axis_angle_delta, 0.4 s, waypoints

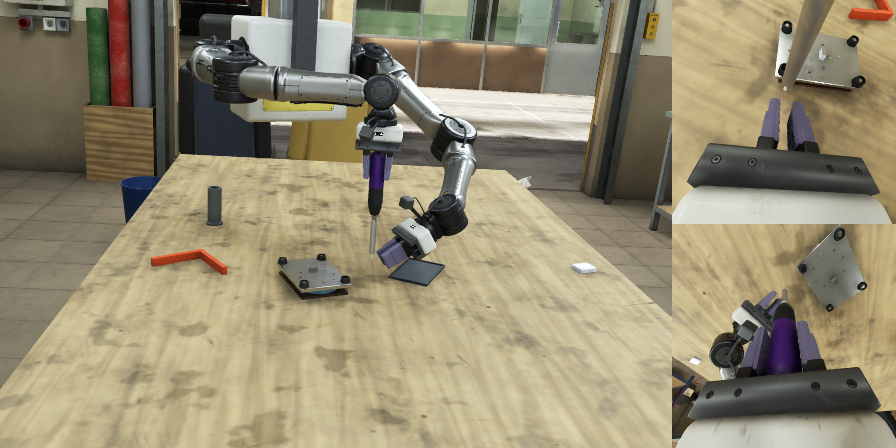R 620 -14 275, 5 -1 -100, -52 -86 -2, 32. L 621 27 78, -3 -85 -53, -100 3 0, 13. Base. Camera 1943 -690 633, -87 39 -31, 39 92 6

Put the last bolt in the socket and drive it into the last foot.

right position: -0.2 -4.6 -2.3; rotation: 0.00 0.01 1.00 23.7; gripper: 0.0
left position: 0.0 0.0 0.0; rotation: -0.30 -0.16 -0.94 0.1
base: 0.0 0.0 0.0
